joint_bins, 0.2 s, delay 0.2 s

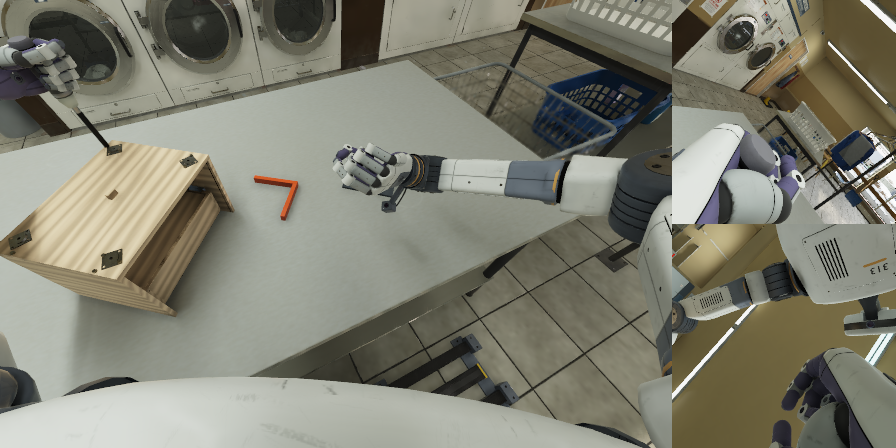R joints 83 29 -113 84 -145 -83 140, 476 39 295, 18 89 43, -96 7 26, 3, tips 17 34 106, 18 60 108, 7 43 74, -10 40 66, -21 39 59. L joints 53 59 -13 46 137 -92 12, 560 486 381, -13 -99 -1, -99 13 -6, 0, tips 34 -65 102, 20 -40 66, 6 -39 66, -10 -34 62, -22 -32 59. Torso joints 650. Base. Camera 123 6 591, 58 5 -81, 9 -100 0

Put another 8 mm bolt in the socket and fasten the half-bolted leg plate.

128 128 128 128 128 128 128 7 128 128 128 128 128 128 128 128 128 128 128 128 128 128 128 126 128 129 128 128 128 127 0 128 128 128 128 128 128 127 128 127 128 127 129 128 128 128 128 128 128 128
